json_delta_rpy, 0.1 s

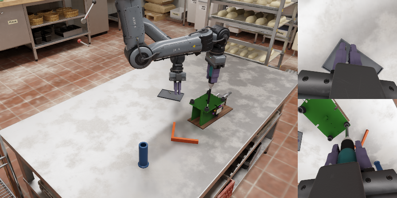R 425 -126 1054, -1 0 -100, 20 -98 0, 34. L 325 155 812, 0 -37 -93, -100 0 0, 10. Base. Camera 51 -1183 1616, 6 84 -53, 100 -7 1

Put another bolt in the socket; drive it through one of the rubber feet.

{"right": {"position": {"x": -0.1, "y": 0.0, "z": -1.4}, "grip": 0.26}, "left": {"position": {"x": 0.4, "y": 0.1, "z": -2.0}}}
